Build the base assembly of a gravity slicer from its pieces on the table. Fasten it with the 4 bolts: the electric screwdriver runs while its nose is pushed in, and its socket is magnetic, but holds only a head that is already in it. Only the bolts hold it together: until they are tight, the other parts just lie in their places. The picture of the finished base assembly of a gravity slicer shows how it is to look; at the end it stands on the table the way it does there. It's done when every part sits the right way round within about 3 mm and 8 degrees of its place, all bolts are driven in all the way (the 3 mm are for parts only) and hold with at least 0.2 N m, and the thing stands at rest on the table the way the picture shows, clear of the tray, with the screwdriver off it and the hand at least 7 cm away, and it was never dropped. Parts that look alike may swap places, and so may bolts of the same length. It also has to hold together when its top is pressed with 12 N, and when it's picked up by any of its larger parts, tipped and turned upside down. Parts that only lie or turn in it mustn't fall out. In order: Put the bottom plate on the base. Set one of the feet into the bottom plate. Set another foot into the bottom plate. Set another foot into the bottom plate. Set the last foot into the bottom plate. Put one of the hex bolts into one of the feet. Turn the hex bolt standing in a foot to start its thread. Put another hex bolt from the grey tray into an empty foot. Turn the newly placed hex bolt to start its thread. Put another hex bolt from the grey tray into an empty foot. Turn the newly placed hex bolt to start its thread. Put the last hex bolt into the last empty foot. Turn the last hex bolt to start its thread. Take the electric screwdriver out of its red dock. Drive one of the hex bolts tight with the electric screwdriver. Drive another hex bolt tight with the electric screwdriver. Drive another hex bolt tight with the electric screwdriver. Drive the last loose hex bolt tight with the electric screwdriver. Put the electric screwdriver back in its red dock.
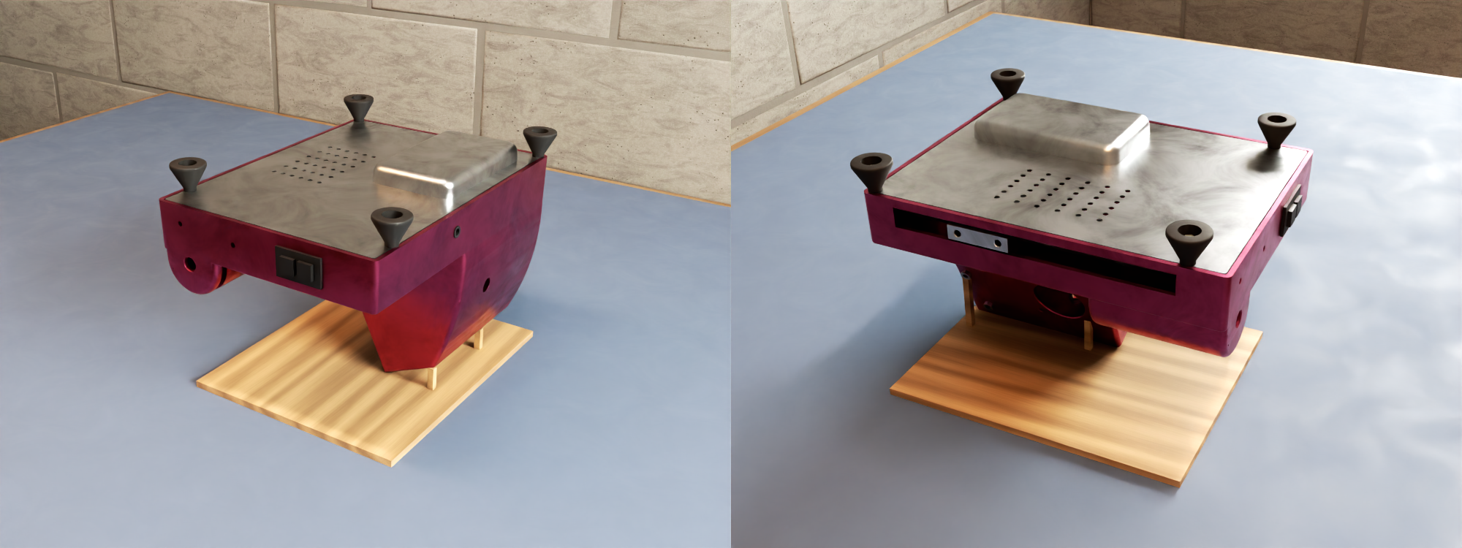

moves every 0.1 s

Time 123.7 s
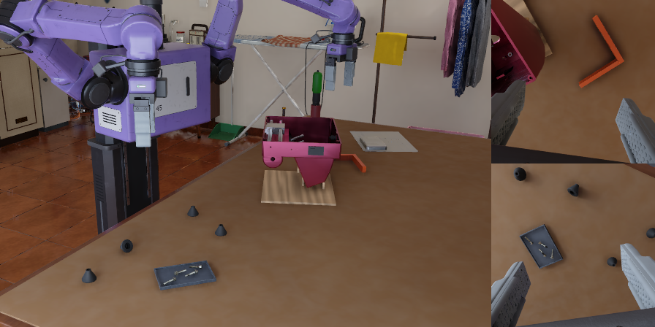C520 R452584520500600500492500600094e377528558 L574584665501600500566500575094e496507685

hold
hold
hold
hold
hold
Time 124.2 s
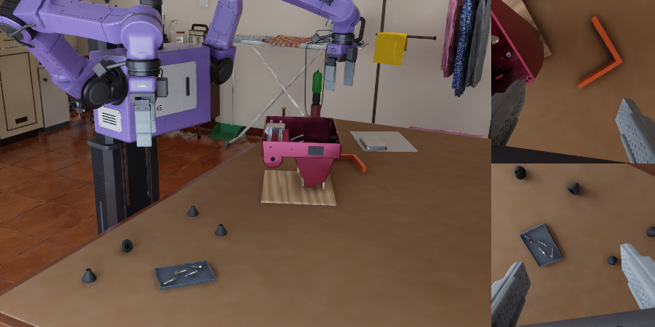C520 R452584520500600499492501600094e378525561 L574584665500600500566500575094e497507685

hold
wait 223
L501501501
L504504507500502500500
L508509514500505500500
L515517526500508500500
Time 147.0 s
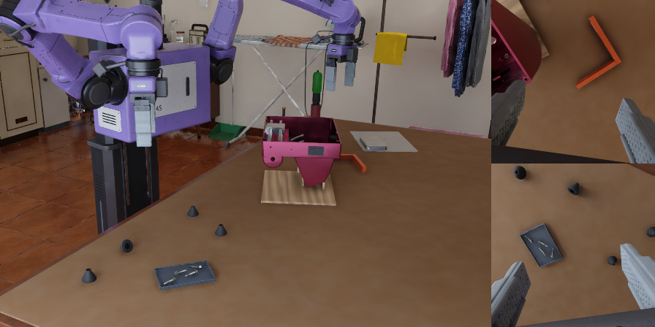C520 R452584520500600499492501600094e378525561 L575585667500600500568500574094e498507686

L522524536500511500500
L527530544500514500500
L530533549500515500500
L531534551500516500500
L531535552500516499500
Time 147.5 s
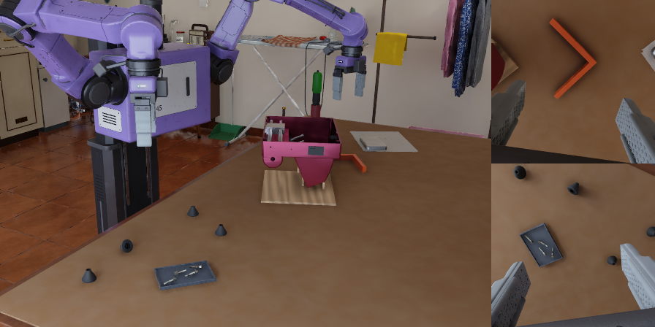C520 R452584520500600499492501600094e378525561 L586596684500600500580500560094e510510695

L531535551500516499500
L530536552501516499500
L531536552501516499500
L531536552501517499500
L531535552500517499500
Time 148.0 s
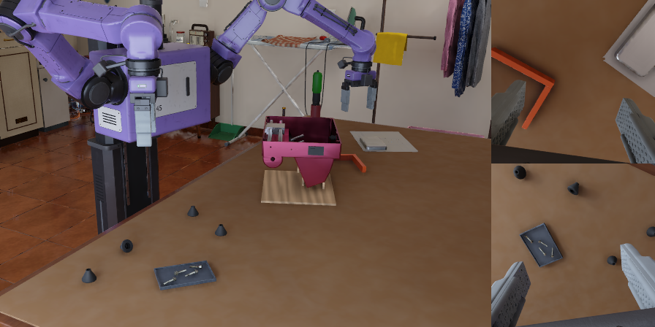C520 R452584520500600499492501600094e378525561 L599611705500600500592500539094e525519708

L531535552500517499500
L531535552500516499500
L531536551500516499500
L530535550500516499500
L529535549501516499500
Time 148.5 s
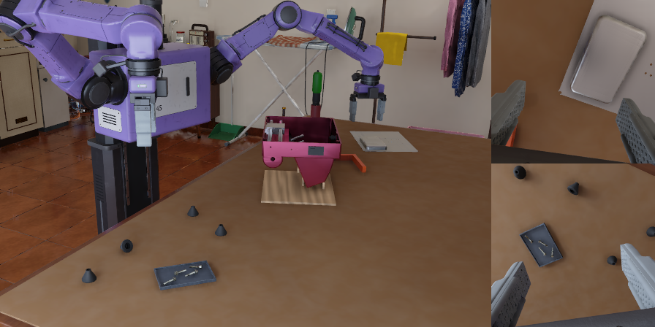C520 R452584520500600499492501600094e378525561 L612626727500600499599501516094e537536720

L526534545501514499500
L522534538501512499500
L514531525
L508526513
L503516504500501499500
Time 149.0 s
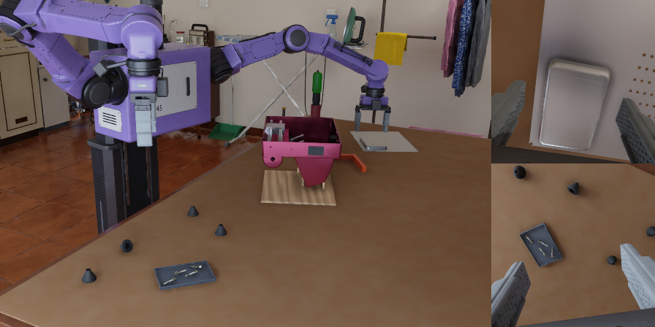C520 R452584521500600499492501600094e378525561 L620640741500600500600500501094e544554726

hold
hold
hold
hold
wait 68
L500504500
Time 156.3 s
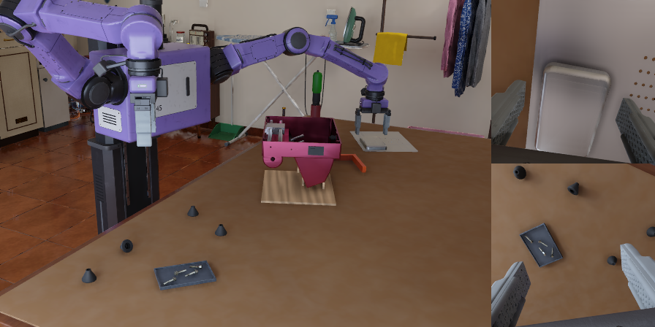C520 R452584520500600499492501600094e378525561 L621642741500600500600500501094e544556726

L501509499
L501514499
L501516499
L501516500
L501514500500500499500
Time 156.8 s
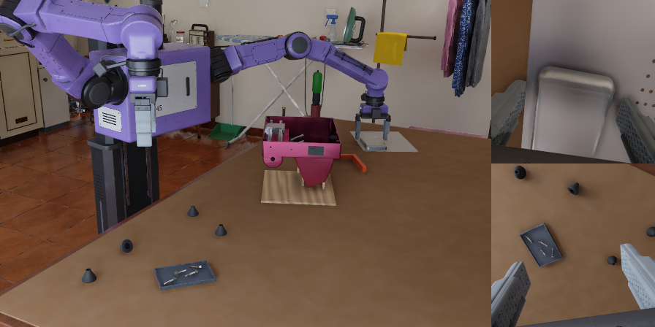C520 R452584520500600499492501600094e378525561 L621647741500600500600500501094e545559725

L501510500
hold
hold
hold
L499500500500500500460
L499500500500500500460
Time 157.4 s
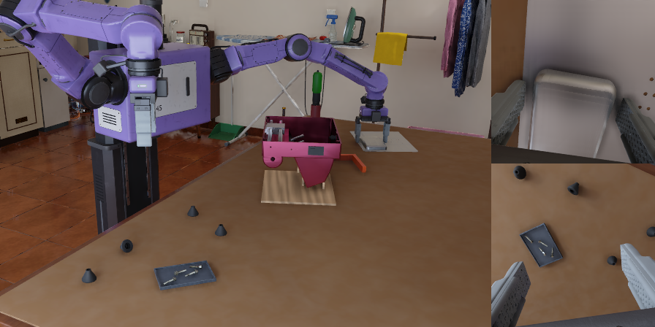C520 R452584520500600499492501600094e378525561 L621649740501600500600499501089e546561725

L500500500500500500460
L500500500500500500490
L500500500500500500490
L500500500500500500490
hold
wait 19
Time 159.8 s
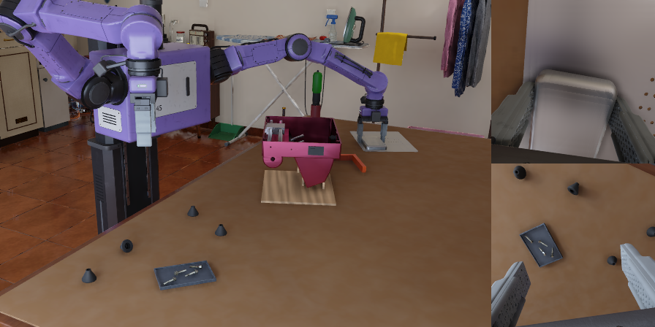C520 R452584520500600499492501600094e378525561 L621649740501600500600499501076e546560725

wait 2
L500499500
L500493500
L500485500
L499473497499502500500
L497463492499504501500
L493461478497510502500
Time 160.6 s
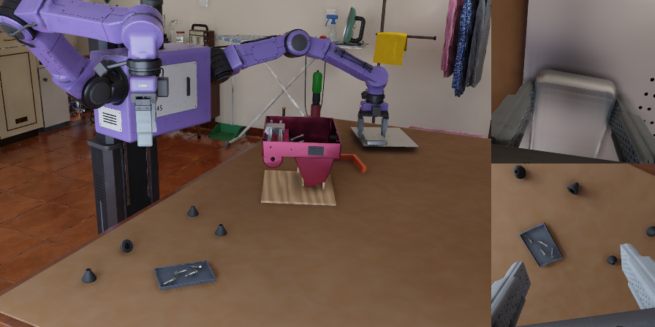C520 R452584521500600499492501600094e378525561 L621643740500600499600500499076e544556726

L490464461496518505500
L486470447494525506500e495476488
L483472439493530507500
L480473437492531507500
L479472436492532507500
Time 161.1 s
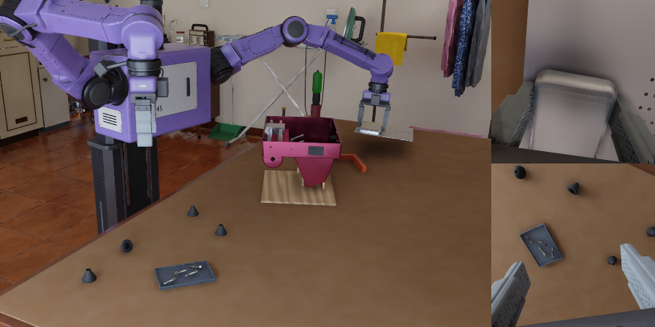C520 R452584520500600499492501600094e378525561 L615630720490599493594507466076e542546722

L478471436492533506500
L478470437492534505500
L477468439492534504500
L475466440492534504500
L474464443492534503500
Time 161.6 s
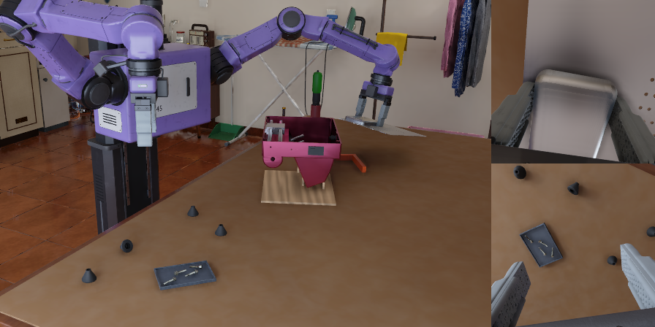C520 R452584520500600499492501600094e378525561 L606618695478597490566507425076e540539717

L473463444491535503500
L473463446491535502500
L473464447492536501500
L472466448492536500500
L472468450492536500500
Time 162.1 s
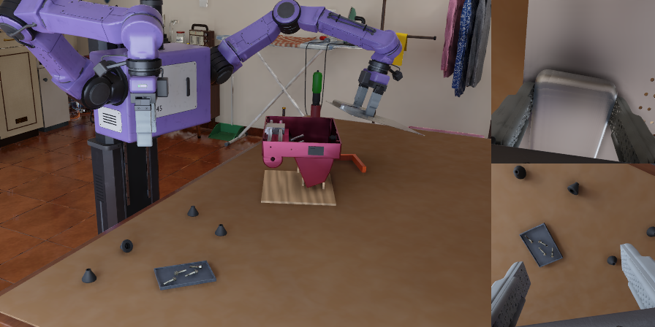C520 R452584520500600499492501600094e378525561 L595604672471595492521498402076e537533712

L471473452492536500500
L471478455492535499500
L471483457492535498500
L471485460492535497500
L471487462493536497500
